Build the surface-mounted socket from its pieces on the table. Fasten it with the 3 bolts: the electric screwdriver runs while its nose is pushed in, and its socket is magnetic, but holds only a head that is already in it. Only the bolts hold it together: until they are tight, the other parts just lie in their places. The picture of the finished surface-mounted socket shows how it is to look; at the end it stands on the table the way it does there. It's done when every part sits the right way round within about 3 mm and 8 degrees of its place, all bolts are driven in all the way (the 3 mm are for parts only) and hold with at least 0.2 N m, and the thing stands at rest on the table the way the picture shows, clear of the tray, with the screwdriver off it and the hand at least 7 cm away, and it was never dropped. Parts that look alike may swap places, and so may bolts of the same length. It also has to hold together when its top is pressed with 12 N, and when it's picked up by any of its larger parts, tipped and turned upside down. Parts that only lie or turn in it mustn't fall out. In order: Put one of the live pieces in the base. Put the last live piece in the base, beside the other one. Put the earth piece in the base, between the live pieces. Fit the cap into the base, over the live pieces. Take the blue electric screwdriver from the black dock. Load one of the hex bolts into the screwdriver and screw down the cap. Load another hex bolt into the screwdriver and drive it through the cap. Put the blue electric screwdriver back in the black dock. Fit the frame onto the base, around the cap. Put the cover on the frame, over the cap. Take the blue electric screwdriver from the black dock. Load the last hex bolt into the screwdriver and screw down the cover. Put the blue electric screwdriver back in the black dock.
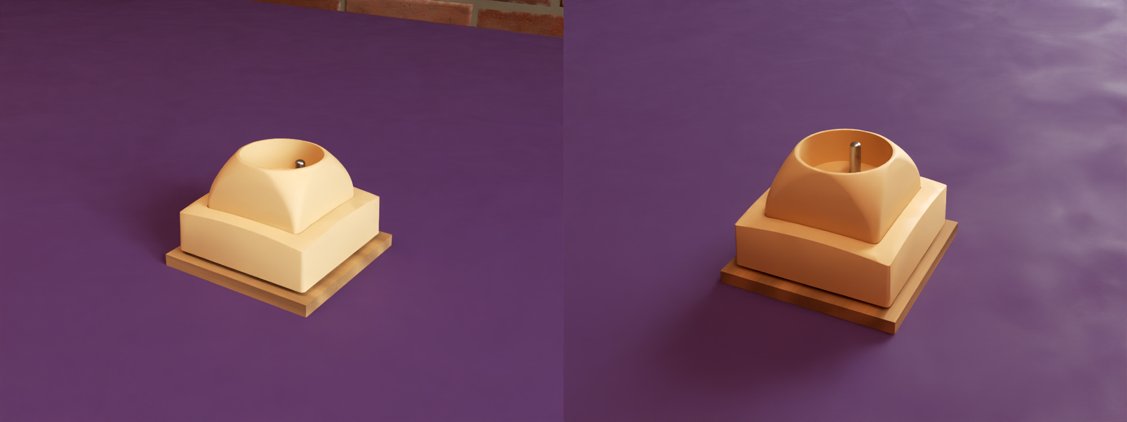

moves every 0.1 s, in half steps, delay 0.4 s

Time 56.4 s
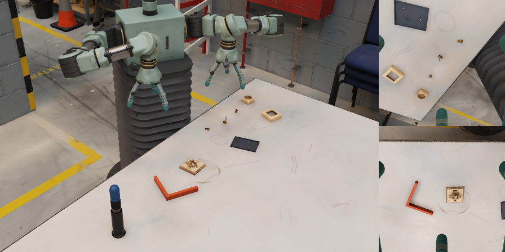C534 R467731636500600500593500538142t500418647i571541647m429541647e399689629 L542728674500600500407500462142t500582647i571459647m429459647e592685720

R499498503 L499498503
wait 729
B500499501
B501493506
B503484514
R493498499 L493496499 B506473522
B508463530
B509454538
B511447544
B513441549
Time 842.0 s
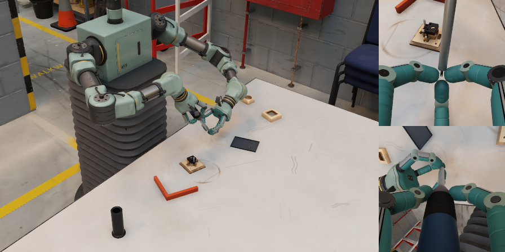C534 R513754645542583538409542509024t500479645i517509644m483509645e431707582 L526782656446547430417455534008t500512633i510494633m490494633e541745766

Rt499519490
Rt499519490
Rt499519490
Rt499519490
Rt499519490
Rt499519490
Rt499519490
Rt499519490
Rt499519490
Rt499519490
Rt499519490
Rt499519490
Rt499519490
Rt499519490
Rt499519490
Rt499519490
Rt499519490
Rt499519490
Rt499519490
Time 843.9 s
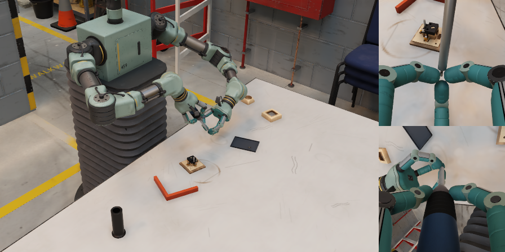C534 R513754645542583538409542509024t500479645i517509644m483509645e431707582 L526782656446547430417455534007t500512633i510494633m490494632e541745766

Rt499519490
Rt499519490
Rt499519490
Rt499519490
Rt499519490
Rt499519490
Rt499519490
Rt499519490
Rt499519490
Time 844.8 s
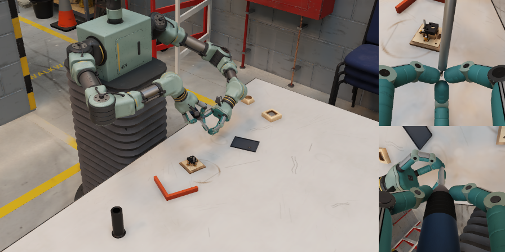C534 R513754645542583538409542509024t500479645i517509644m483509645e431707582 L526782656446547430417455534007t500512633i510494633m490494632e541745766

Rt499519490
Rt499519490
Rt499519490
Rt499519490
Rt499519490
Rt499519490
Rt499519490
Rt499519490
Rt499519490
Rt499519490
Rt499519490
Rt499519490
Rt499519490
Rt499519490
Rt499519490
Rt499519490
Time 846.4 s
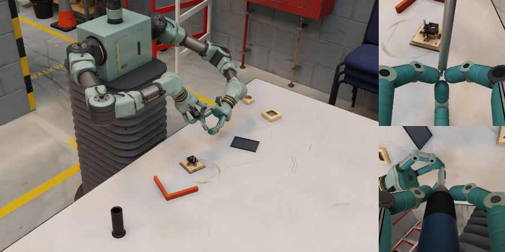C534 R513754645542583538409542509024t500479645i517509644m483509645e431707582 L526782656446547430417455534007t500512633i510494633m490494632e541745766

Rt499519490
Rt499519490
Rt499519490
Rt499519490i479488487 L498498501
Rt499519490 L498500501
Rt499520490 L501504504
Rt499520490 L502508506
Rt499519490 L507514509
Rt499519490 L510522513
Rt499519490 L510522513
Rt499520490
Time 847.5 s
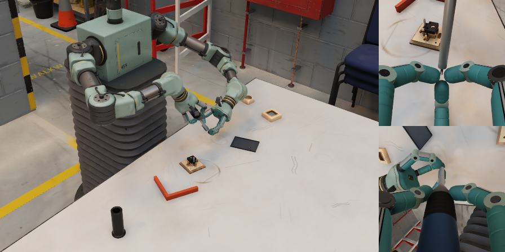C534 R513754645542583538409542509024t500479645i517509644m483509645e431707582 L526782657446547430417455534007t500512633i510494633m490494632e541746766

Rt499520490 L500504503
Rt499519490
Rt499519490
Rt499519490
Rt499520490
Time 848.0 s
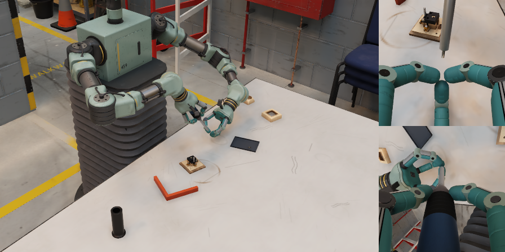C534 R513754645542583538409542509024t500479645i517509644m483509645e431707582 L528787659446547430417455534007t500512633i510494633m490494632e540747767

Rt499520490
Rt499519490
Rt499519490
Rt499519490
Rt499520490
Rt499520490
Rt499519490
Rt499519490
Rt499519490
Rt499520490
Rt499520490
Rt499519490
Rt499519490
Rt499519490
Rt499520490
Rt499520490
Rt499519490
Rt499519490
Rt499519490
